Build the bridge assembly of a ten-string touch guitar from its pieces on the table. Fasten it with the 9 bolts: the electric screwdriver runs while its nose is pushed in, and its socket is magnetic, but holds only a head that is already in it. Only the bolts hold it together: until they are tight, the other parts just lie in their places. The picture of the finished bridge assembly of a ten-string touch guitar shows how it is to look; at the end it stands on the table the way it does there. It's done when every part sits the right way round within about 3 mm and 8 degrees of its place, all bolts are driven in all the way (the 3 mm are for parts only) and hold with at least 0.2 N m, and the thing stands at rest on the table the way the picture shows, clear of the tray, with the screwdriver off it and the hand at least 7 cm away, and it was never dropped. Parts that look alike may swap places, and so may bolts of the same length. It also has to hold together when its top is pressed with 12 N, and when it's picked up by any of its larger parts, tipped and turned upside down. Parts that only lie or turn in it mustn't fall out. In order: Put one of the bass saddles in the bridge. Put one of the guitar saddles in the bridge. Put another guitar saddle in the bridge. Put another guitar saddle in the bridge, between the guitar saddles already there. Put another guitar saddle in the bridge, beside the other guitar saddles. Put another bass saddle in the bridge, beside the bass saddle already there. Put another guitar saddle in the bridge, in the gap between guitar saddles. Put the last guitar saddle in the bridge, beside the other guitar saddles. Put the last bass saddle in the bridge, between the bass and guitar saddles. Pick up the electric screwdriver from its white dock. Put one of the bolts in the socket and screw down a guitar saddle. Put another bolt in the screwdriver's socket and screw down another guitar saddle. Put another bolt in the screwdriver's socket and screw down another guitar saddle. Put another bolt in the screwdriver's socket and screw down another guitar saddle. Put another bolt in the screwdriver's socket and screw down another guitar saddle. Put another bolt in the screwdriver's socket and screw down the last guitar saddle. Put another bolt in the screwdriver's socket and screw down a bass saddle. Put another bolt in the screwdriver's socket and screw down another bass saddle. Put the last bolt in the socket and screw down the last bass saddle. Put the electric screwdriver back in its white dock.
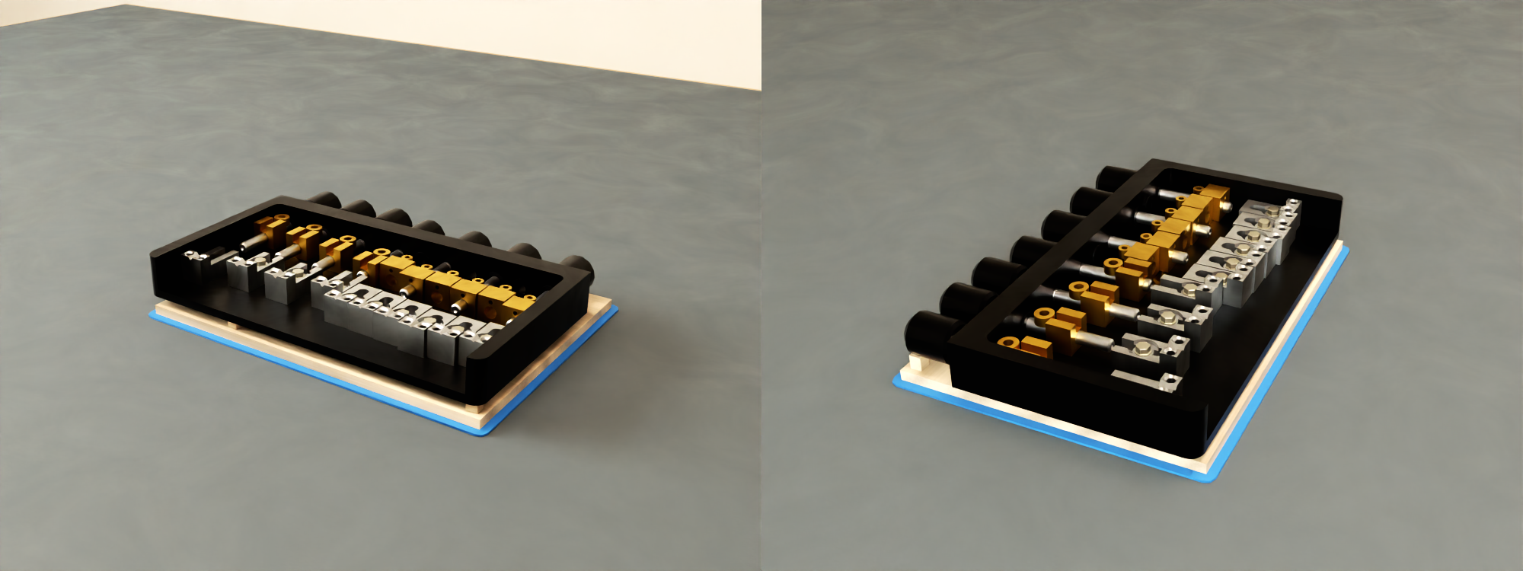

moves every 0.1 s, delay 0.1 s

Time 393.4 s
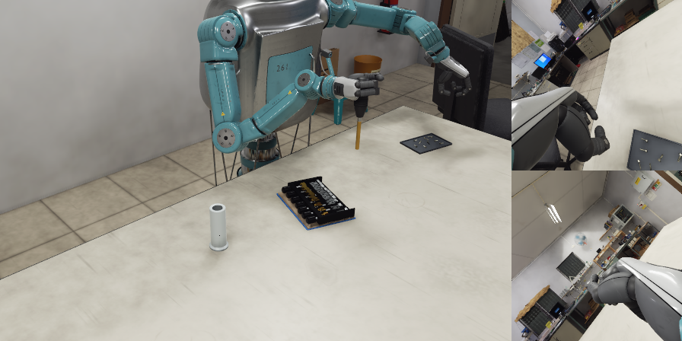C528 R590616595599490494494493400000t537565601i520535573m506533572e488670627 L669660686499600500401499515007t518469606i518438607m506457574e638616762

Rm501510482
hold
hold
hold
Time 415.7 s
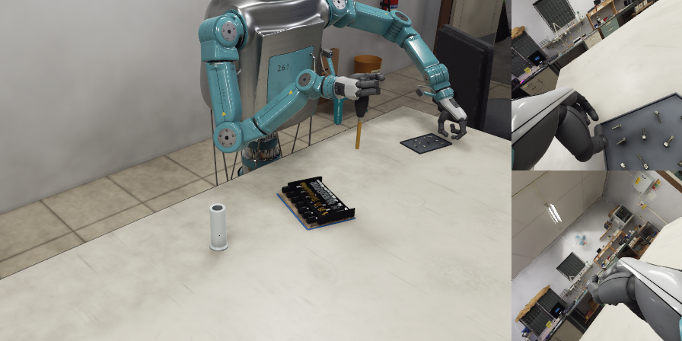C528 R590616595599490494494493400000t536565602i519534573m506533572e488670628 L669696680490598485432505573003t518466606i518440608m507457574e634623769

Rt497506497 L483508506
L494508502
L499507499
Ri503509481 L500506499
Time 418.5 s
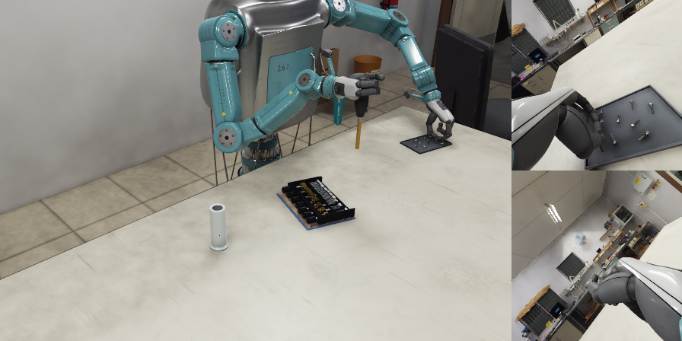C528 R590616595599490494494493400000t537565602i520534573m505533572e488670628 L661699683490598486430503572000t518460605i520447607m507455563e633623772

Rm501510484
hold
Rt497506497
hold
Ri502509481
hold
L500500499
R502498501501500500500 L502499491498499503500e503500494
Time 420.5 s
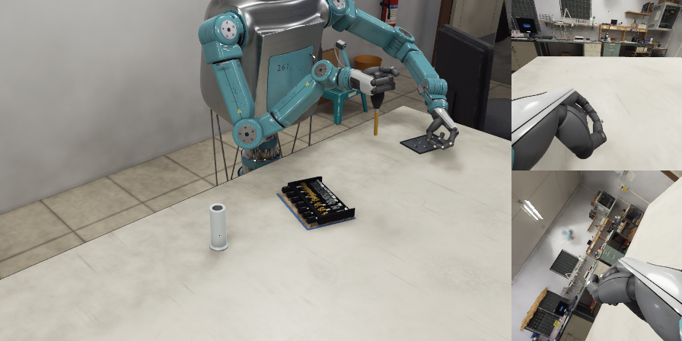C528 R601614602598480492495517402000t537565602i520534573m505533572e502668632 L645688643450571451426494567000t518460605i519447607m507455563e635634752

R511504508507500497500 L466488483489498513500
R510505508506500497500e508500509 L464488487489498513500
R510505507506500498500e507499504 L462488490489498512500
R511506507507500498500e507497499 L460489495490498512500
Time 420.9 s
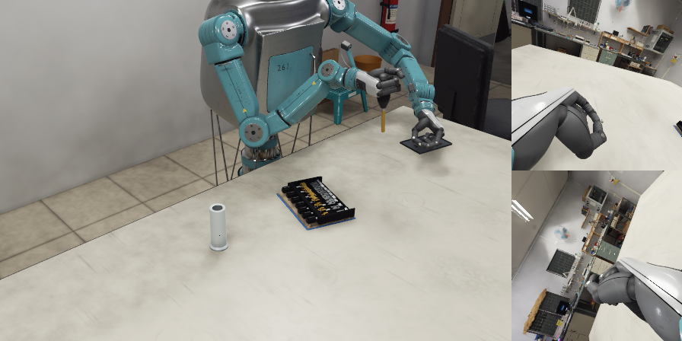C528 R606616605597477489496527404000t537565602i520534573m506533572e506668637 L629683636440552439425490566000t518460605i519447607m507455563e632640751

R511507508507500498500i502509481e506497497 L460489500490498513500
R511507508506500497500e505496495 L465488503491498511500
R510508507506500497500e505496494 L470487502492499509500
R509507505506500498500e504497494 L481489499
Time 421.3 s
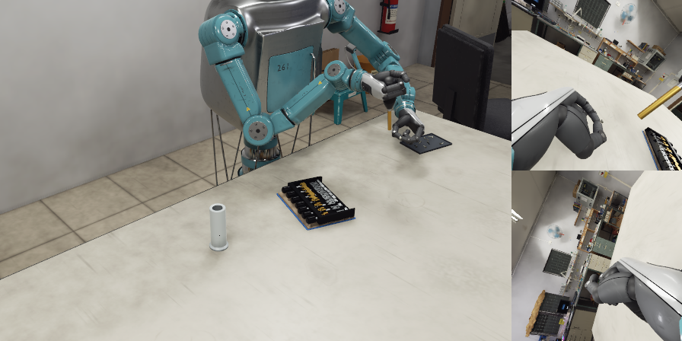C528 R610619608595473487497536407000t537565602i519534573m506533572e508667636 L613677635435532432425487565000t518460605i519447607m507455563e625649755

R507505504505500499500t496505496e503497495 L491491497498500502500
R504503502 L497494498
R501501501
hold
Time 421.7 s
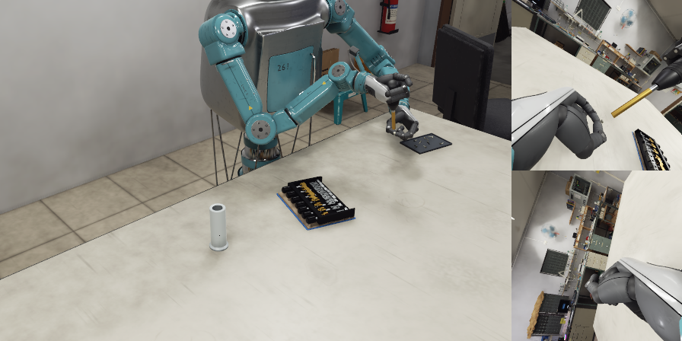C528 R613622609595472486498541409000t536566601i519534573m506533572e510665634 L609673635434528430426486565000t518460605i519447607m507455563e621652756

hold
hold
Rt497504498
hold
hold
hold
hold
Rt498504499
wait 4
L499497499499500501500
Rt497505497 L497494497497500501500
L496492496496500502500
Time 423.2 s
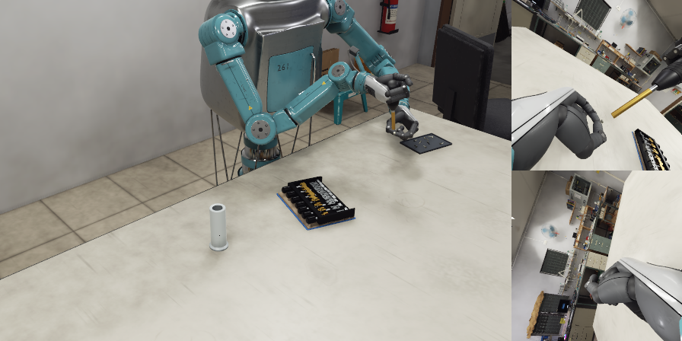C528 R613622609595472486498541409000t537565602i519534573m506533572e510665634 L609673635434527430426486566000t518460605i519447607m507455563e621652756

L497493497496500502500
L498494497494501502500
L498497497492502502500t501494498
L500498498492501501500
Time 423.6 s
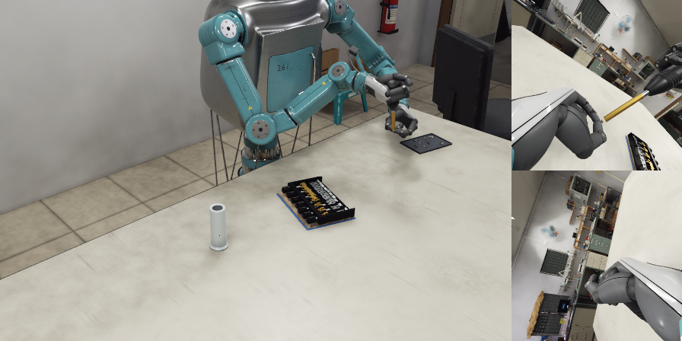C528 R613622609595472486498541409000t537565602i519534573m506533572e510665634 L608670633432521429426489567000t518460605i519447607m507455563e621653755

L501499499494501501500
L500499500
hold
hold
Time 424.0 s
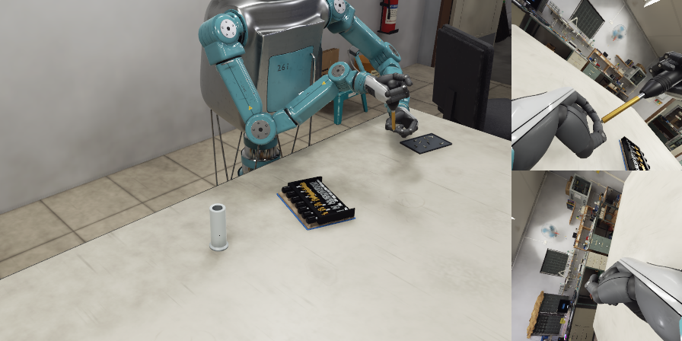C528 R613622609595472486498541409000t537565602i519534573m506533572e510665634 L608669632431514429428494569000t518459606i519447607m507455563e625649754

L499499499
hold
L499500498
L500501498
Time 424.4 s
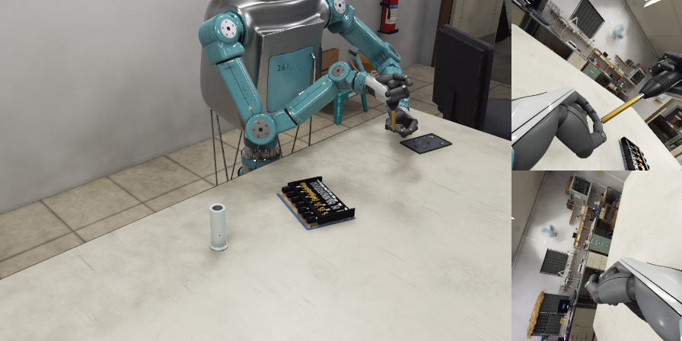C528 R613622609595472486498541409000t537565602i519534573m506533572e510665634 L608669632431514429428494569000t518459606i519447607m507455563e625649754

Rt497506497 L500501498
hold
hold
L500499500504499499500
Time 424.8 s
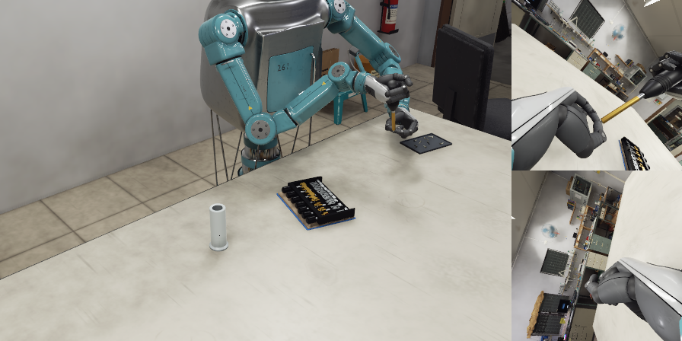C528 R613622609595472486498540408000t537565602i519534573m506533572e510666634 L608669631431514429428493569000t518459606i519447607m507455563e625649753

L500499501508498498500
L500498502510498498500
L500498502511498498500
L500499502507495497500
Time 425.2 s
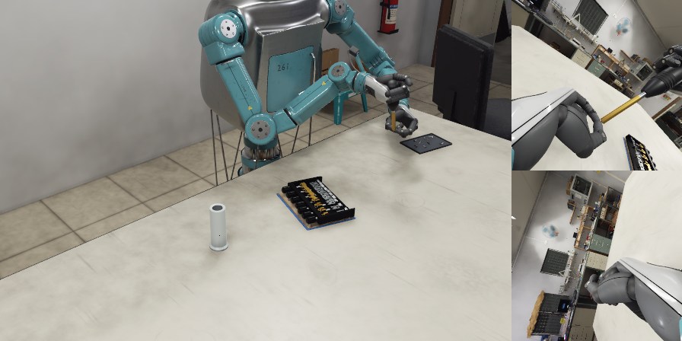C528 R613622609595472486498540408000t537565602i519534573m506533572e510665634 L608669632433522429426488567000t518459606i519447607m507455563e620654754

L499500501501492496500
L499500501498491495500
Ri503509481 L499500501497490495500
L499500501497490495500
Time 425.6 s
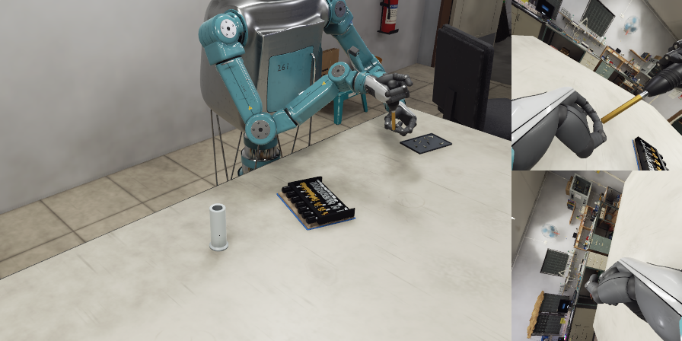C528 R613622609595472486498540409000t537565602i519534573m506533572e510666634 L608669632441529424420490558000t519459606i519447607m507455563e611661755

L499500500497491495500
L499500500498494497500
Lt500495497
Rt498505496
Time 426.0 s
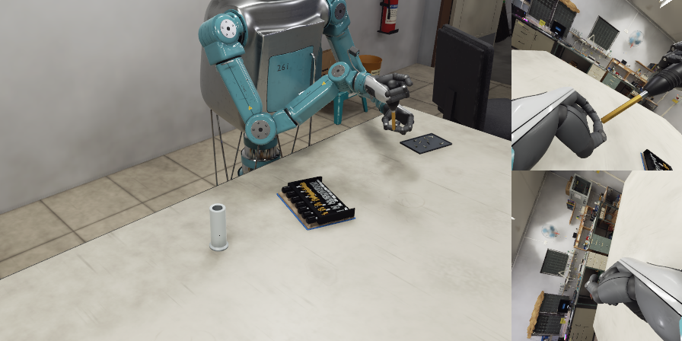C528 R613622609595472486498541409000t537565602i520534573m506533572e510666634 L608669632453529417413497548000t519459606i519447607m507455563e598669754

hold
hold
Li501507495
hold
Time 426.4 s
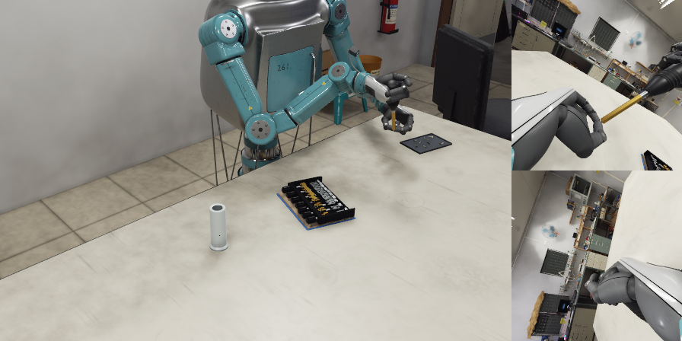C528 R613622609595472486498541409000t537566601i520534573m506533572e510666634 L608669632453529417412497548000t519459606i519447607m507455563e598669754

hold
Ri502509481m500510484 Lt500497499i501503498
Lt500499500i500500501
Rt497504498 Lt500501500i500499500
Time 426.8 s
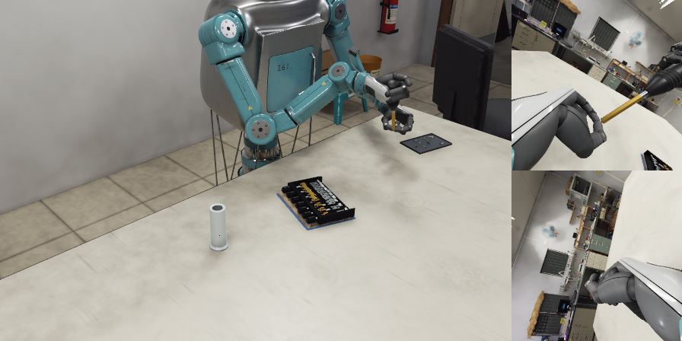C528 R613622609595472486498540409000t537566601i520534573m505533572e510666634 L608669632453529417412497548000t519459606i519447607m507455563e598669754

Lt500502500i500498500
Lt500503500i500497500
Rt497504499 Lt500504500i499497500
Lt499504500i499496500m500501505
Li499496500m500502507
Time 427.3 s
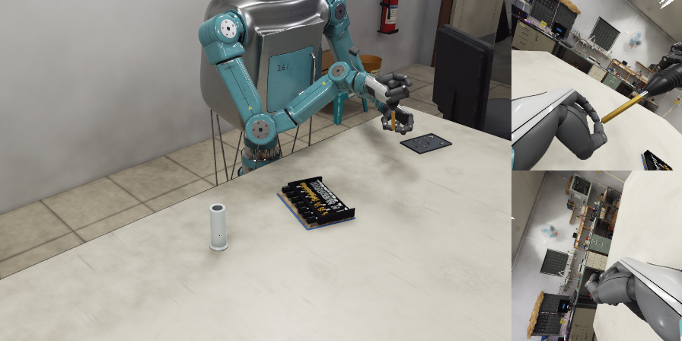C528 R613622609595472486498541409000t537566601i520534573m505533572e510665634 L608669632453529417412497548000t518462606i519444608m507455563e598669754

Lt500502500m500501509
hold
Lt500501501m499499504
L500501500
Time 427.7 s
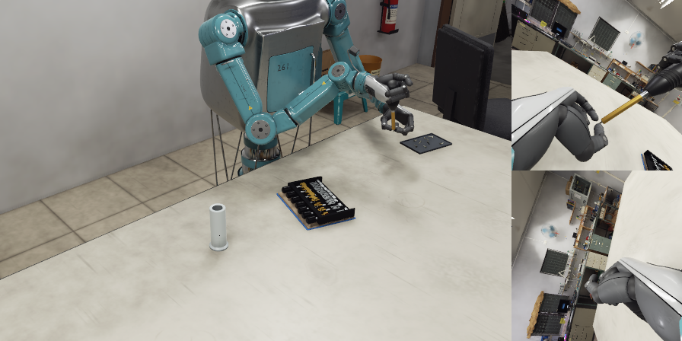C528 R613622609595472486498541409000t537565602i520534573m505533572e510665634 L608669632453529417412497548001t518465606i518440608m507457571e598669754

L501502501m500500502
Rt497505497 L501504502
L501506503m500500501
L502507504
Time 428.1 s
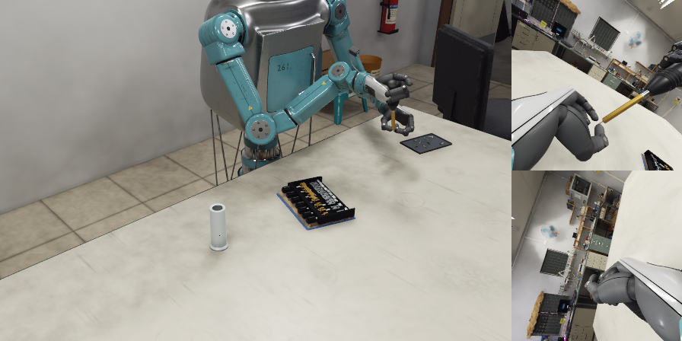C528 R613622609595472486498541409000t537565602i520534573m505533572e510665634 L609670632453529417412497548003t518466607i518440608m506457574e598669755

L502506503
hold
hold
Rm501511485
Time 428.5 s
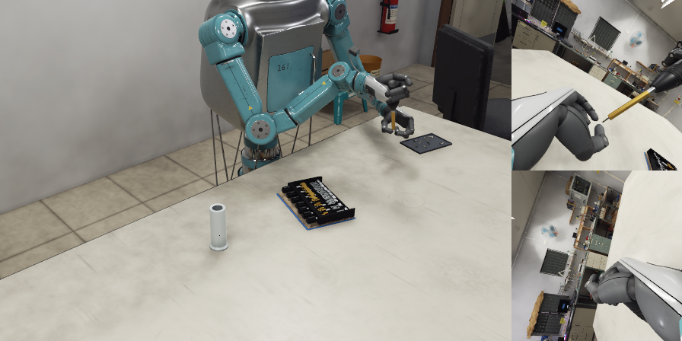C528 R613622609595472486498541409000t537565602i520534573m505533572e510665634 L609672634453529417412497548003t518466607i518440608m506457574e598668756

hold
hold
Ri502509482
hold
hold
hold
hold
hold
hold
Rm501510484
hold
hold
hold
Rm500510484
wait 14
Rm501510484
hold
hold
hold
hold
hold
hold
hold
hold
hold
Rt496505497
hold
hold
hold
hold
hold
hold
hold
hold
hold
Rt497504498
hold
Rm500510484
hold
Rt498504498
hold
hold
hold
hold
hold
hold
Rm501510484
hold
hold
hold
Ri503509482
hold
hold
hold
hold
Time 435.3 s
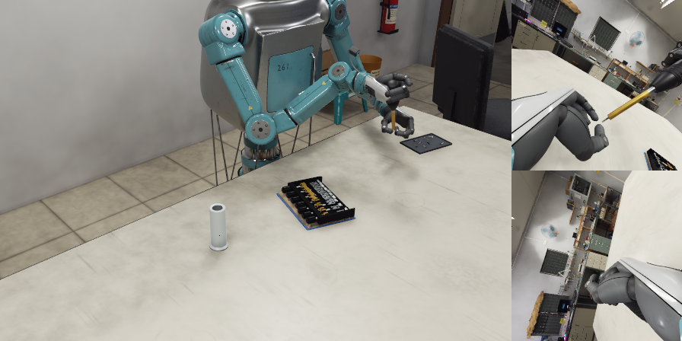C528 R613622609595472486498541409000t537565602i520534573m506533572e510665634 L609672634453529417412497548003t518466607i518440608m506457574e598668756

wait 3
R500498500 L501503502
R498497499 L500506502501501499500
R490495498499501502500 L496506495506506496500
R481494495497502503500t497505497 L490503487513512492500
R472493492494503504500e483504488 L486499482517516488500
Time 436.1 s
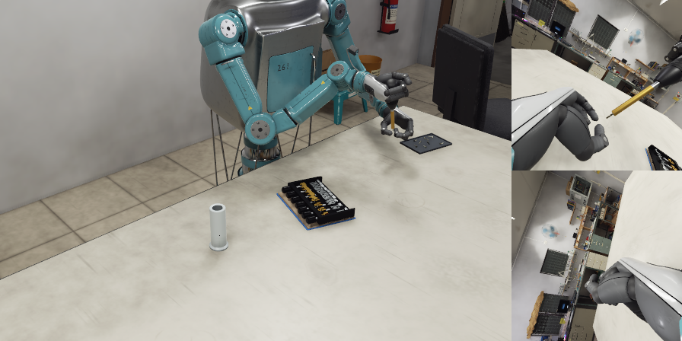C528 R611621609595473485497540408000t537565602i520534573m506533572e509666634 L608674633451533419414497551003t518466607i518440608m506457574e601667756

R466493490493505505500 L483497480518517486500
R462494490492505506500e474504487 L481496479517518484500
R461497490492505506500i502509482 L480496478516519483500
R460501490491505506500e466503488 L480497477516519482500
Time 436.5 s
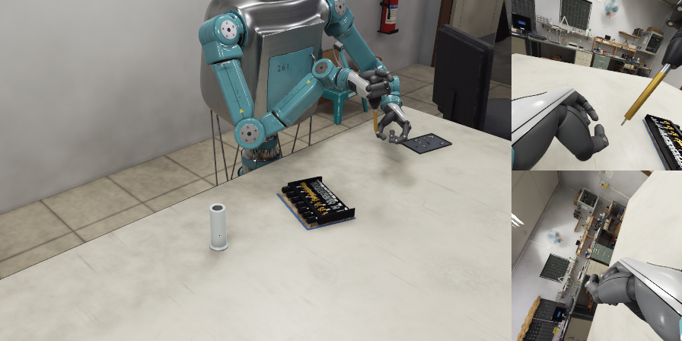C528 R597618605596477482490530405000t537565601i520534573m506533572e500668629 L601674626444561444428498570003t518466607i518440608m506457574e616660741

R461504490491506506500 L480498477515518481500
R462508490492506506500e461501491 L480499477513518480500
R463512490492506507500t497504498 L480500478511519479500
R465517491491505507500 L479502479509519478500
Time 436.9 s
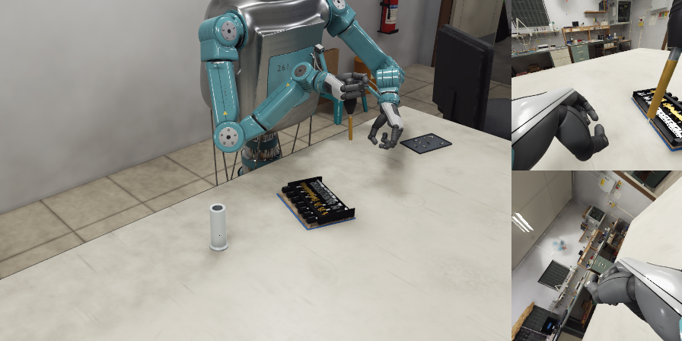C528 R580620601596483477480517403000t537565601i520534573m506533572e485669625 L593675617453585474449498586003t518466607i518440608m506457574e622651719

R469522492492505506500 L478504479508518478500
R472527493492505505500e458497503 L479507480507518477500
R476530495492505505500 L481510482505517478500
R483527497494504504500m500510484 L485510486503514482500
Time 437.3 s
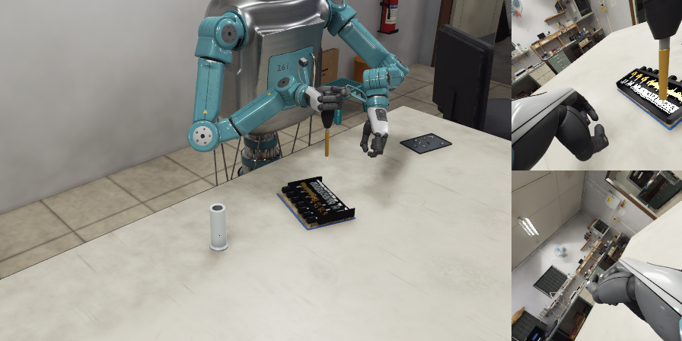C528 R567629597595488472472502404000t537565601i520534573m506533572e466668625 L586677609480598495475499597003t518466607i518440608m506457574e619644700

R489519499496503503500e483497504 L489508490502511487500
R495510499 L495505495501506493500
hold
R500501500
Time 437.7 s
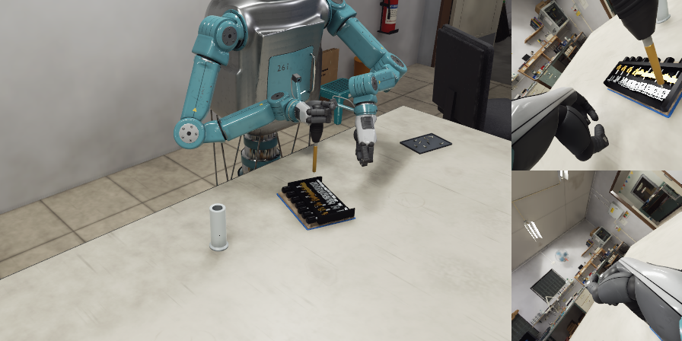C528 R561638596594490468468494406000t537565601i519534573m505533572e457667627 L582680605500600501491499600003t518466607i518440608m506457574e614640692

R500500501
hold
hold
hold
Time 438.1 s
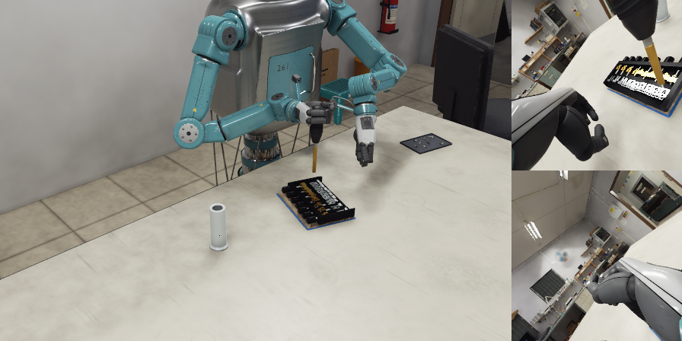C528 R561638596594490468468495406000t537565601i519534573m505533572e457667627 L582680605500600501491499600003t518466607i518440608m506457574e614641692

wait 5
Rm501511485
hold
hold
hold
Rt498505498
hold
hold
hold
Rt497505497
hold
hold
hold
Rm500511485
hold
hold
hold
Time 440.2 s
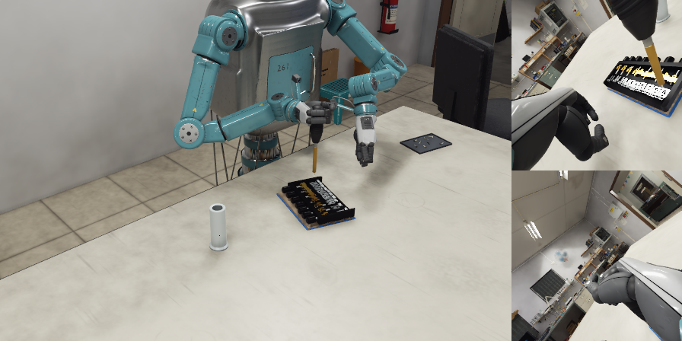C528 R561638596594490468468495406000t537565602i519534573m505533572e457667627 L582680605500600501491499600003t518466607i518440608m506457574e614641692

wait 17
Rt496504497
hold
hold
hold
hold
hold
hold
hold
hold
Rt497504499
hold
hold
hold
hold
Rt497504497
hold
hold
Rt498504498 L501500501
R501501500 L508497507499499500500
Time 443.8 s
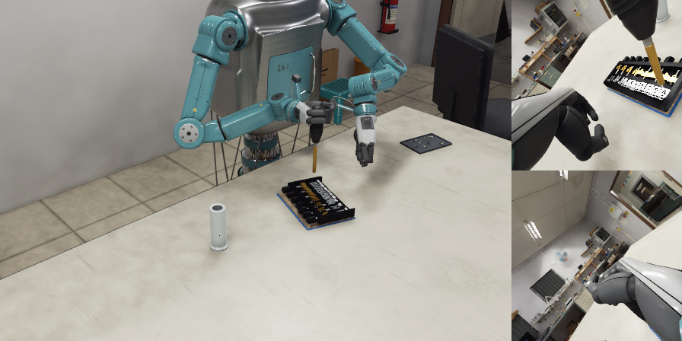C528 R561638596594490468468495406000t536565601i519534573m505533572e457667627 L582680605500600501491499600003t518466607i518440608m506457574e614641692

R502502500m501511485 L519494514499497501500e516497516
R503503500 L530493522499495502500
R504503500 L537493527499494502500
R503503501 L540494530499494502500
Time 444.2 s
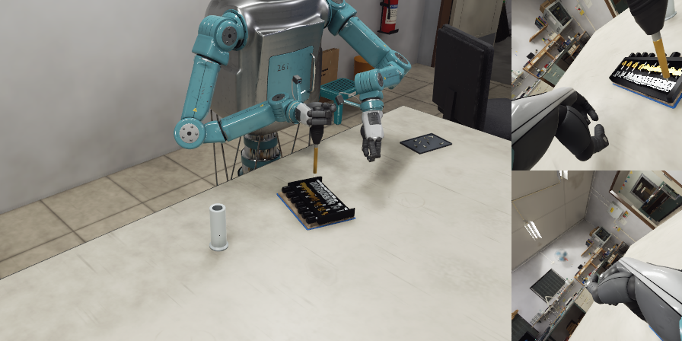C528 R562639596594490468468495406000t537565602i519534573m506533572e458667628 L589678610499600499487501599003t518466607i518440608m506457574e620640699

R502503501 L541495531500494502500
R501503500 L540497531500494502500
R501502500 L539499530499494502500e519494539
R500502500 L539502530499494502500
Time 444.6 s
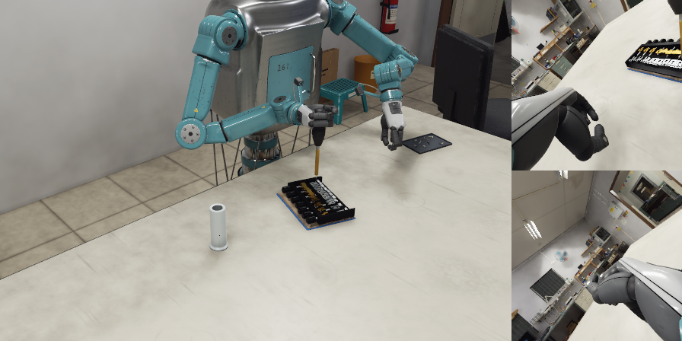C528 R563641596594490468468495405000t537565602i519534573m506533572e458667628 L606676623496600498478502598003t518466607i518440608m506457574e630639715

R500502500 L541503531499494502500
L541503531499494502500
L542504531499494502500
R500500500 L542505530499494501500
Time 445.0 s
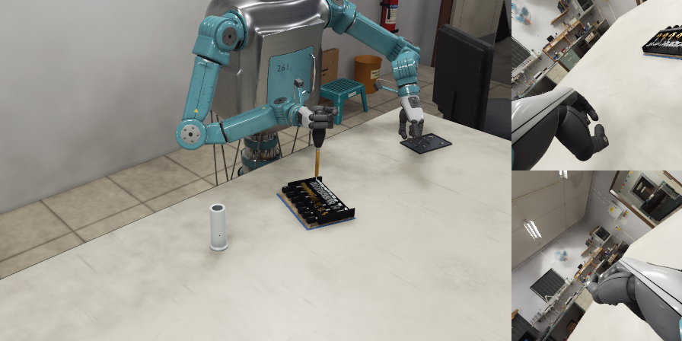C528 R563642596594490468468495405000t537565602i519534573m506533572e458668628 L623677636493600495469503595003t518466607i518440608m506457574e635637733

R500501500 L542506531499494501500
L542508531499494502500
L542510530498494502500e501486531
L541512530498494501500
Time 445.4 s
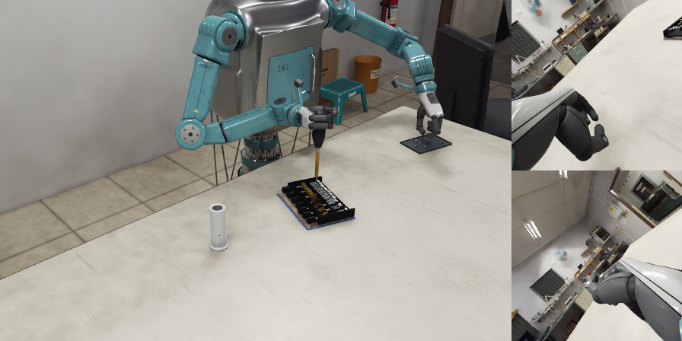C528 R563642596594490468468495405000t537565602i519534573m506533572e458668628 L641680649491599493461503592003t518466607i518440608m506457574e637632748

R499500500 L540513531499494501500
L539515531499494502500
R500500500t498505498 L539517531498494502500
L538519531498494501500
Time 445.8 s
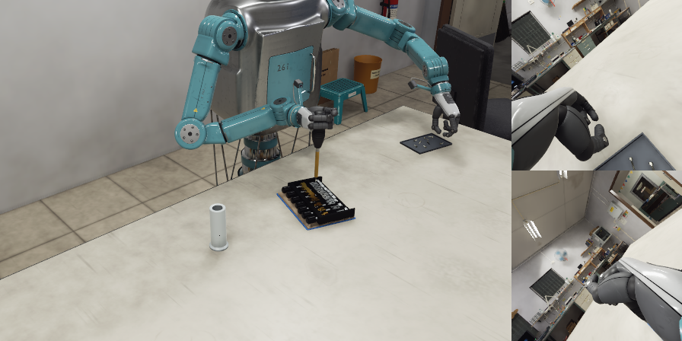C528 R563642596594490468468495405000t537565602i519534573m506533572e458667629 L658685662490599490453504588003t518466607i518440608m506457574e636628758

Rm500511485 L536520529498494501500
L528518523499495501500
Rt497505497 L520516517499496500500
L511510509
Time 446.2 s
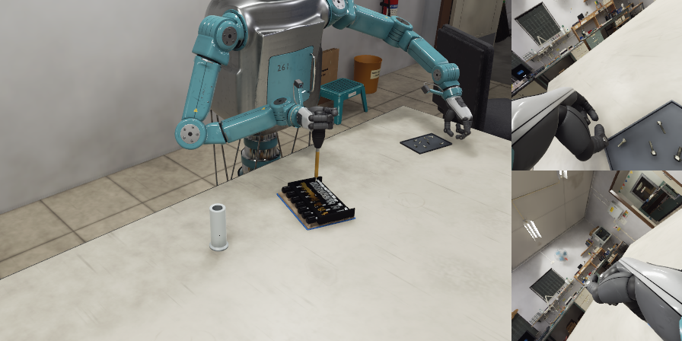C528 R563642596594490468468495405000t537565602i519534573m506533572e458667629 L672693673488598486446506584003t518466607i518440608m506457574e635627763

hold
L500500500
hold
hold
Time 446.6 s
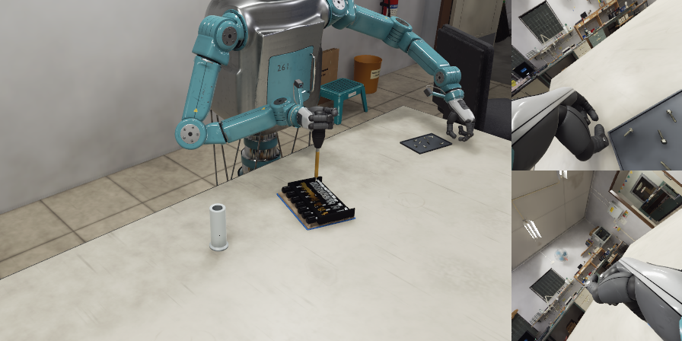C528 R563642596594490468468495406000t537565602i519534573m505533572e458667629 L676696676489598485444506583003t518466607i518440608m506457574e635627763

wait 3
Ri503509482
hold
R500500500499500500500
R501502501
R501504501
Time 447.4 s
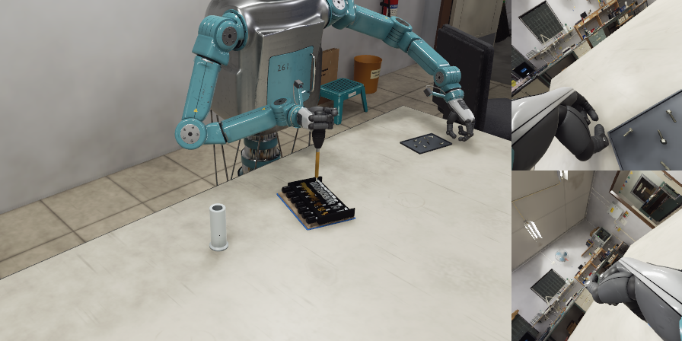C528 R563642596594489468468494406000t537565602i520534573m505533572e458667629 L676696676489598485444506583003t518466607i518440608m506457574e635627763

R501504500
R500503499
R500502500500500501500
hold
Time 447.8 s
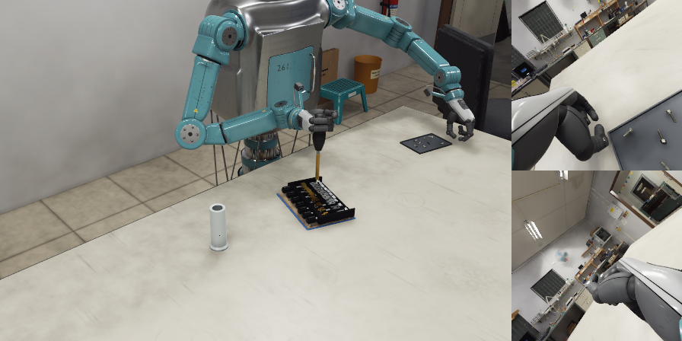C528 R563644596594489468468494406000t537565602i520534573m505533572e458668629 L676696676489598485444506583003t518466607i518440608m506457574e635627763

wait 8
R500501500
hold
hold
R501501499t497505497
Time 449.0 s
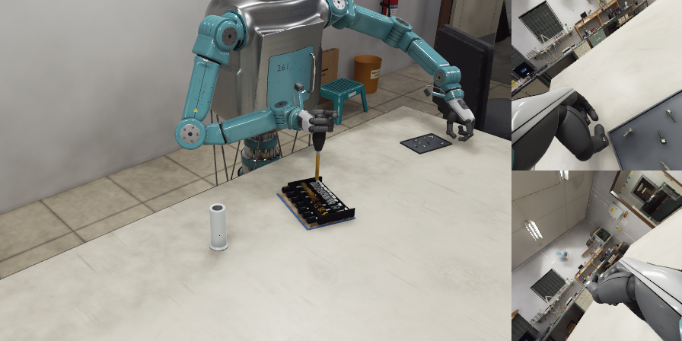C528 R563644597594489468468494406000t537565602i520534573m505533572e458668629 L676696676489598485444506583003t518466607i518440608m506457574e635627763

hold
R500501500i502509482
hold
hold
hold
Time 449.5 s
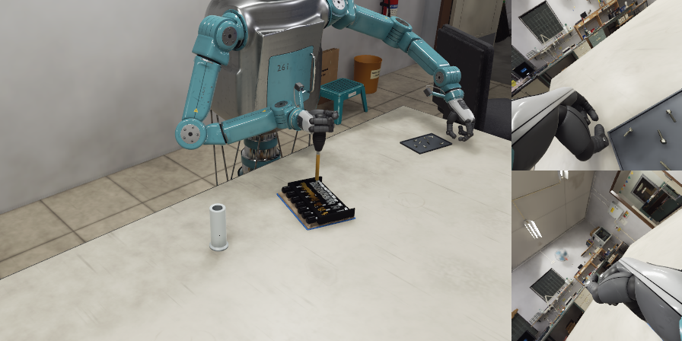C528 R563644596594490468468494406000t537565602i520534573m505533572e458668629 L676696676489598485444506583003t518466607i518440608m506457574e635627763

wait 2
R500499500
R499497500
R499496500t496504497
R499497501
R499500501
R500503500
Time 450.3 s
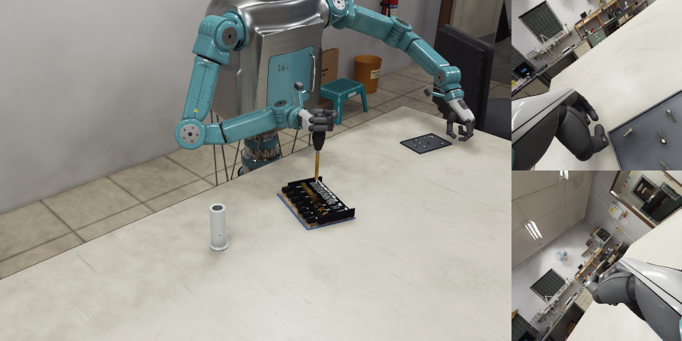C528 R563644596594490468468494406000t536566601i519534573m505533572e458668629 L676696676489598485444506583003t518466607i518440608m506457574e635627763

R500503500
hold
R500501500500500500500
Rt497503499
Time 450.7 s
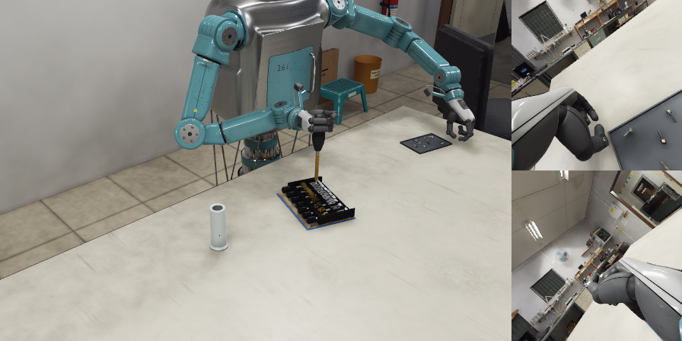C528 R563644597594490468468494406000t536566601i519534573m505533572e458668630 L676696676489598485444506583003t518466607i518440608m506457574e635627763

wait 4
Rt498504498m501511485
hold
R500500500
R500498500
R500497501e501499497
Ri502510483
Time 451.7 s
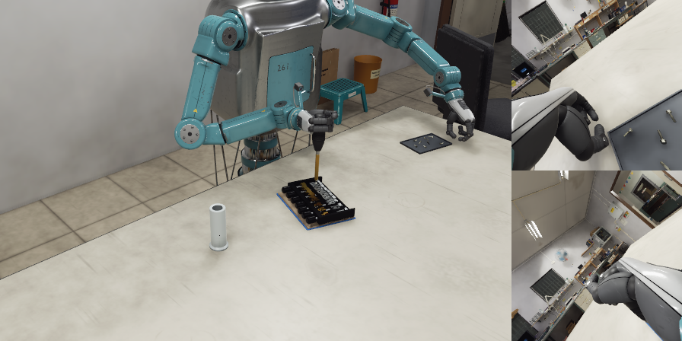C528 R563644597594490468468494406000t537565601i519534573m506533572e458668630 L676696676489598485444506583003t518466607i518440608m506457574e635627763

R501500501
R501503501
R501503500
hold
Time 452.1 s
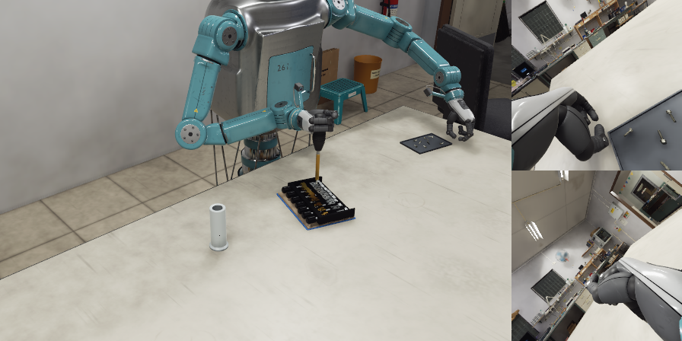C528 R563644597594489468468493406000t537565601i519534573m506533572e458668629 L676696676489598485444506583003t518466607i518440608m506457574e635627763

hold
hold
Rt497504499
hold
Rm500511485
Ri503509483
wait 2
R500500500t497504497
R499498500
R499497500
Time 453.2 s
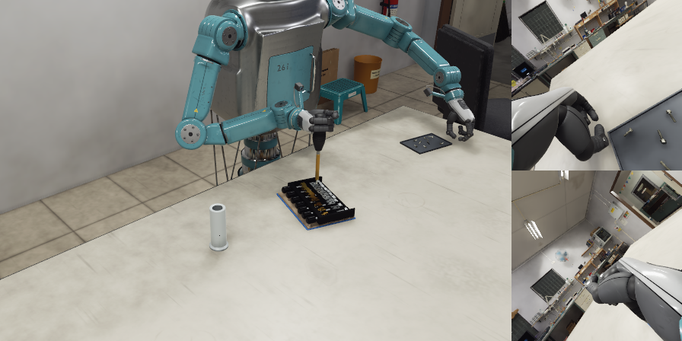C528 R563644597594490468468493406000t537565602i520534573m506533572e458668629 L676696676489598485444506583003t518466607i518440608m506457574e635627763

hold
R500500500t498504498
R500503500
hold
